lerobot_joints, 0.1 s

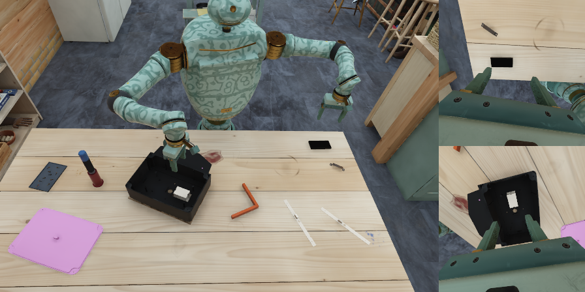R joints 84 54 -65 99 132 -131 39, 497 -309 260, 0 1 -100, 78 -63 0, 56. L joints 83 78 -70 112 129 -119 48, 417 405 249, 0 0 -100, -43 -90 0, 83. Torso joints 320. Base. Camera 1124 -376 1083, -61 22 -76, 29 96 4
{"right_j1.pos": 83.6, "right_j2.pos": 53.7, "right_j3.pos": -65.3, "right_j4.pos": 98.8, "right_j5.pos": 131.5, "right_j6.pos": -130.8, "right_j7.pos": 38.9, "right_grip.pos": 51, "left_j1.pos": 83.1, "left_j2.pos": 77.5, "left_j3.pos": -70.0, "left_j4.pos": 112.0, "left_j5.pos": 129.2, "left_j6.pos": -118.9, "left_j7.pos": 48.3, "left_grip.pos": 75, "t1.pos": 320.1, "forward.pos": 0.0, "left.pos": 0.0, "turn_left.pos": 0.0}

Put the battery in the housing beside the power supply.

{"right_j1.pos": 83.7, "right_j2.pos": 53.7, "right_j3.pos": -65.3, "right_j4.pos": 98.8, "right_j5.pos": 131.6, "right_j6.pos": -130.9, "right_j7.pos": 38.9, "right_grip.pos": 51, "left_j1.pos": 76.3, "left_j2.pos": 79.6, "left_j3.pos": -69.0, "left_j4.pos": 111.7, "left_j5.pos": 122.8, "left_j6.pos": -111.7, "left_j7.pos": 26.3, "left_grip.pos": 73, "t1.pos": 320.1, "forward.pos": 0.0, "left.pos": 0.1, "turn_left.pos": 0.0}
